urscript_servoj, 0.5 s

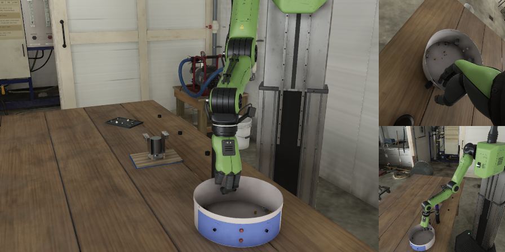R joints 29 -2 50 -69 -30, 532 -148 61, -37 -28 -88, 78 42 -46, 30, tips 15 24 124, 24 69 125, 6 69 125, -10 40 66. Torso joints 867. Base. Camera 1423 25 508, -91 -28 -31, -29 96 -1
servoj([0.5004, -0.0335, 0.8741, -1.1993, -0.5219])
rq_move(175)
set_thumb([0.015, 0.024, 0.124])
set_index([0.024, 0.069, 0.125])
set_middle([0.006, 0.069, 0.125])
set_ring([-0.010, 0.040, 0.066])
set_torso([0.867])
set_base([0.000, 0.000, 0.0000])

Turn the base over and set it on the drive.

servoj([0.5079, -0.0341, 0.8378, -1.1692, -0.5217])
rq_move(255)
set_thumb([0.017, 0.056, 0.115])
set_index([0.022, 0.051, 0.121])
set_middle([0.005, 0.051, 0.120])
set_ring([-0.010, 0.040, 0.063])
set_base([0.000, 0.000, -0.0002])
